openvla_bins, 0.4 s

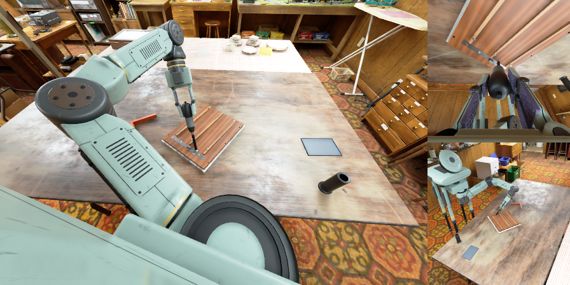R -103 -121 555, 17 91 37, 98 -18 0, 36. Base. Head 19 53. Camera 1296, 0 -60 -80

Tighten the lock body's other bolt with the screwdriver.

128 122 118 137 126 131 0 128 128 128 128 128
